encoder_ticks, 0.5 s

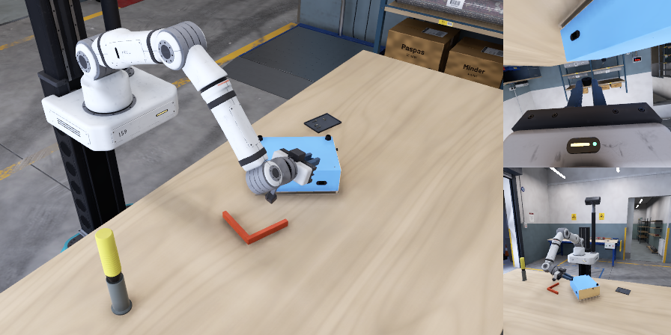R joints 1 64 76 77 78 -134, 696 201 154, -3 95 -30, -100 0 9, 17. Torso joints 532. Base. Camera 1318 -759 978, -53 60 -60, 75 66 0
2061,2779,2915,2924,2938,523,17,532,0,0,2048

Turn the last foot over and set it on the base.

1999,2922,2741,3041,3005,515,10,532,0,0,2048
